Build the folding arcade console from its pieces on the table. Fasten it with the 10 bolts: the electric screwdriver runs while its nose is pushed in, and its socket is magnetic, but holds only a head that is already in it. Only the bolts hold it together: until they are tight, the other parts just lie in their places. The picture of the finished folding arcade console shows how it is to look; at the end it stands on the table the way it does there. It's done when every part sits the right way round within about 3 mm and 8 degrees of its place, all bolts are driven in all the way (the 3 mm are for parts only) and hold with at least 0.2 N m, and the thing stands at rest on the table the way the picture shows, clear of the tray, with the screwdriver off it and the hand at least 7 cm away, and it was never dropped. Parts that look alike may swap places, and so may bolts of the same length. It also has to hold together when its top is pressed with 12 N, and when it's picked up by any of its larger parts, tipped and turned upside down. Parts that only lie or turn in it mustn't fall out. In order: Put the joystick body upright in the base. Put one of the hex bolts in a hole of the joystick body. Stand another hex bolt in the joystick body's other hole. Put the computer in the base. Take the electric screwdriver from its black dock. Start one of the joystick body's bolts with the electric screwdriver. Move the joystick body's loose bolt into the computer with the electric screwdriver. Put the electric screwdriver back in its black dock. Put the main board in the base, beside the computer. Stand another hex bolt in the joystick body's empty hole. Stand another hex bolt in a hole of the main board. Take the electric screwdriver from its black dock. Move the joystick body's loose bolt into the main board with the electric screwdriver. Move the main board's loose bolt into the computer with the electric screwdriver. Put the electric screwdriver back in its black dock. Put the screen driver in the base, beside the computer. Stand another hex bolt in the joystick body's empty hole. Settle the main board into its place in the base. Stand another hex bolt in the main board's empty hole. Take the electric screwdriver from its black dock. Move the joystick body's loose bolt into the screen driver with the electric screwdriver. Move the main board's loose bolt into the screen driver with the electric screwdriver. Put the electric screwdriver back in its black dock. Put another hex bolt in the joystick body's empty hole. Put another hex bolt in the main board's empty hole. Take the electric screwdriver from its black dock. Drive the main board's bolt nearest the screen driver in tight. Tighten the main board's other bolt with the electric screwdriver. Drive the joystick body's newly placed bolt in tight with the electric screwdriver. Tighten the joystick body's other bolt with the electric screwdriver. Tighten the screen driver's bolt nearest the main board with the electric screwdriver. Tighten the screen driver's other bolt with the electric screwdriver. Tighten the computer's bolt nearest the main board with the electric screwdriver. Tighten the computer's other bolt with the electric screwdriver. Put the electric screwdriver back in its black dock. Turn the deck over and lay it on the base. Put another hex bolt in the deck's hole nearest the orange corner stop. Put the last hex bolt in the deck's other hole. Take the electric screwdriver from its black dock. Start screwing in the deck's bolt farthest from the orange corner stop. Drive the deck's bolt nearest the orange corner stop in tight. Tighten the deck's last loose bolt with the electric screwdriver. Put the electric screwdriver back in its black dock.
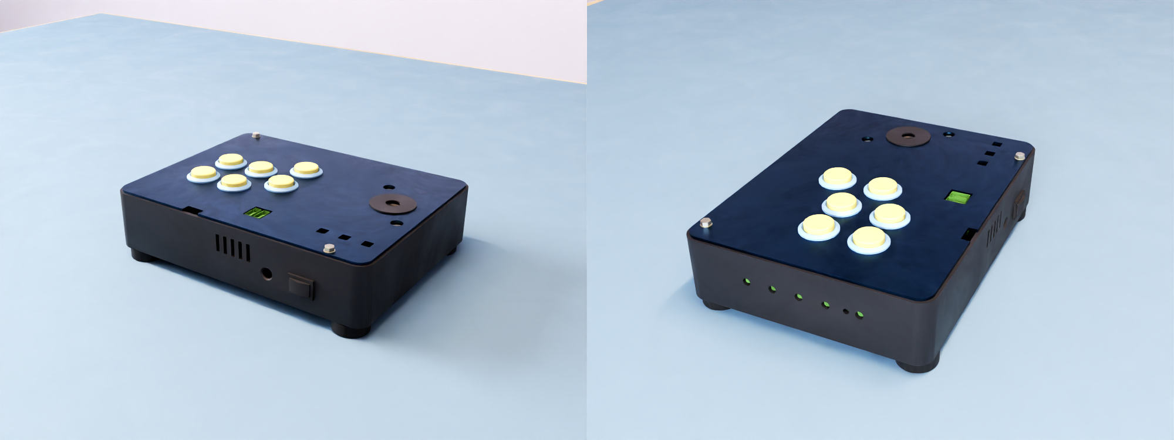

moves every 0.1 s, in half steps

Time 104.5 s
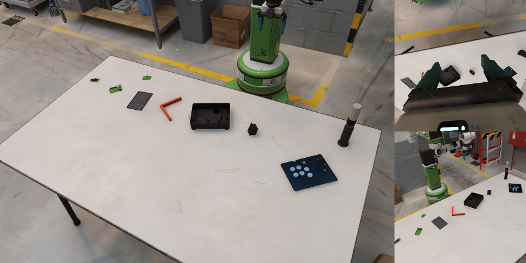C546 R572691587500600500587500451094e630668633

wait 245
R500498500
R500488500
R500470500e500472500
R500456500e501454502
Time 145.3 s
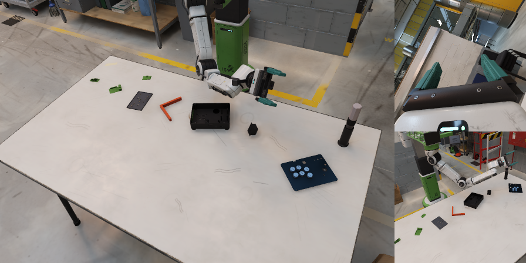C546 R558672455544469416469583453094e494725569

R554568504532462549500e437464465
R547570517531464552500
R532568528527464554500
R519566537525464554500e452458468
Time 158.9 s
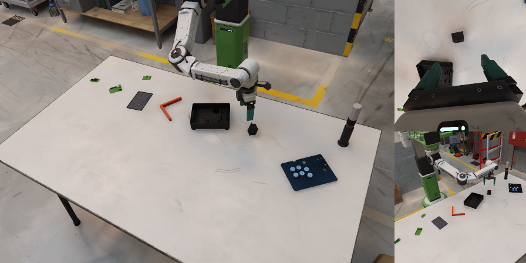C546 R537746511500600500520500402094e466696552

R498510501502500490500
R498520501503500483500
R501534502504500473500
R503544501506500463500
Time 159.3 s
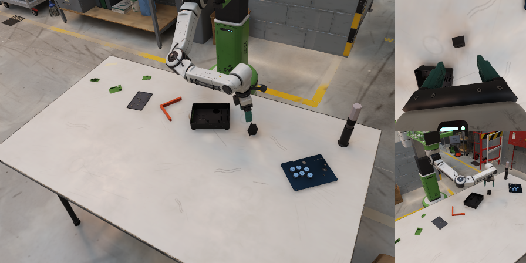C546 R537752511516599503520500402071e462701555

R503550501508500458500
R504550500509500460500e481570550
R504548500506500468500
R504540500503500479500
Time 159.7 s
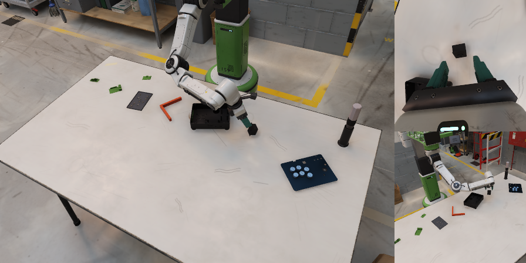C546 R538762511541591508520500402060e458715565

R504528500
R505518502500500496500
hold
R500502500500500500500
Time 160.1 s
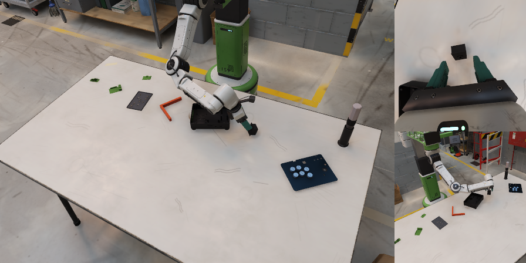C546 R539766511544590508520499402060e458718567

hold
hold
R501498502
hold
hold
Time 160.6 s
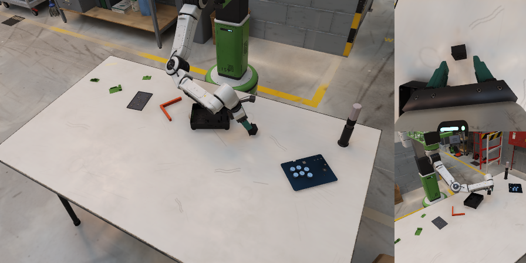C546 R539765511543590508520499402060e458718567

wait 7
R500502500500500500490
R504514500
R510528502
R515542503
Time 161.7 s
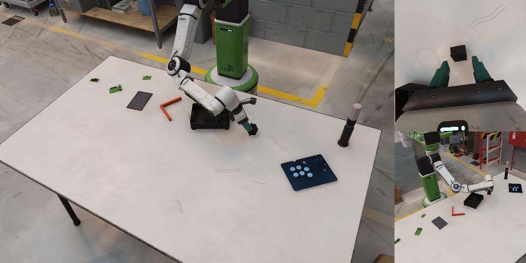C546 R540770511543590508520499402050e459719567

R515548503
R513542504
R511532504
R508522503
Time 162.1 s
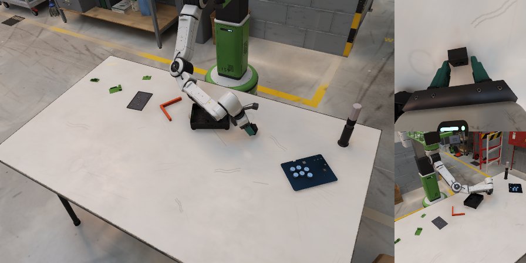C546 R543778512543590508520499402050e462721568

R505514502
R503506501
hold
R500500500
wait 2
R500498500500500500493
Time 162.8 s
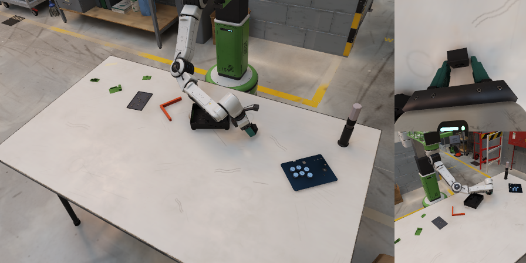C546 R543780512543590508520499402050e463722569

hold
hold
hold
R500500500500500500493
hold
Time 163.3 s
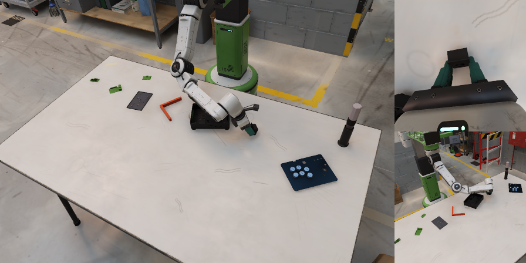C546 R543779512543590508520499402039e463722569

R500500500500500500493
hold
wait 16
R500498500
R500484500
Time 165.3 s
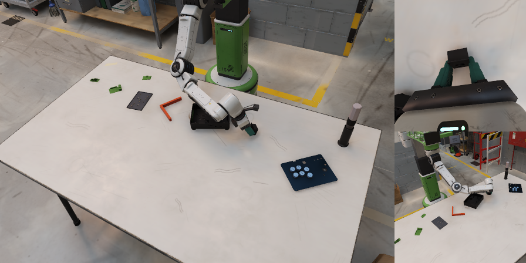C546 R543779512543590508520499402039e463722569

R501464502497498504500
R505438502489494514500
R510418502481490525500e498454465
R514408502473486536500
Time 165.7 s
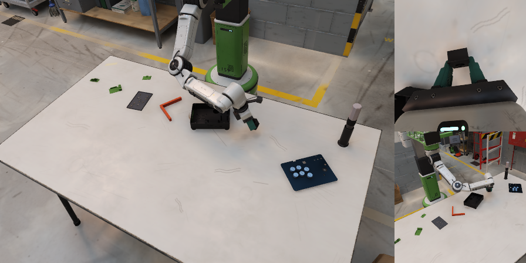C546 R545767512534594503524494403039e462716564

R517412503471482544500
R520430503472482546500
R520454503474482547500
R519480502474482547500
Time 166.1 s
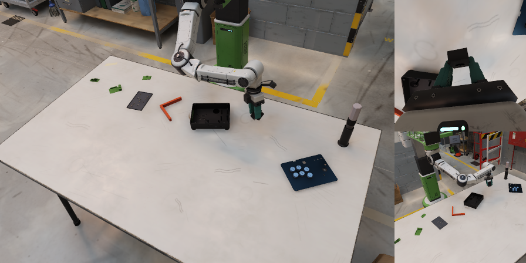C546 R548753513503599485540485410039e470699553

R519500502475482548500e577460475
R517526503478484549500
R519548502480484548500e599478492
R521564503482482552500e617478501
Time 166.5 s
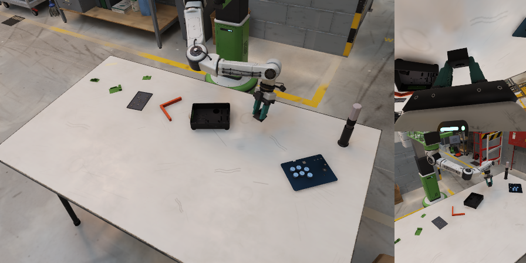C546 R552758513471590467556488418039e489693549

R523574506482484554500e638486515
R520570503484488544500
R514560502489492528500
R505546502496496513500
